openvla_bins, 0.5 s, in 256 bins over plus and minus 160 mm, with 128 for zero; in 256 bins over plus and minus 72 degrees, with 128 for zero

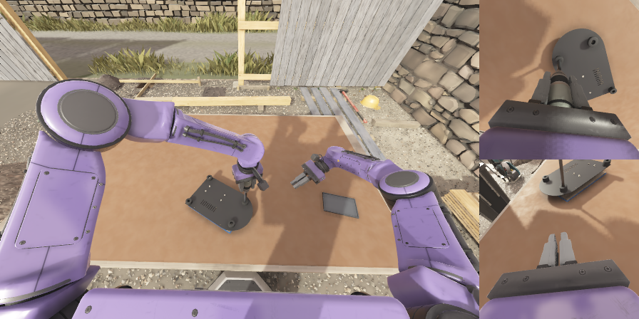R 252 114 746, -77 60 19, -41 -70 58, 10. L 26 101 628, 0 64 77, -95 25 -21, 34. Base. Camera 728, 0 -64 -77

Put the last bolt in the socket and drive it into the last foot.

128 128 128 128 128 128 27 128 128 129 128 128 128 27 128 128 128
